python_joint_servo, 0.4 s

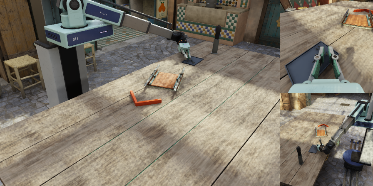R joints -68 69 184 184 -65 -99 -63, 499 576 32, 72 -60 -34, -64 -76 0, 12. Torso joints 680. Base. Camera 1292 -750 610, -60 63 -50, 73 68 0
arm.servo_j([-1.191, 1.201, 0.184, 0.184, -1.129, -1.723, -1.106])
arm.gripper.move(0.012)
torso.move(0.680)
base.move(0.000, 0.000, 0.000)

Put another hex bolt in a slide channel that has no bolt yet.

arm.servo_j([-1.191, 1.197, 0.185, 0.185, -1.128, -1.722, -1.104])
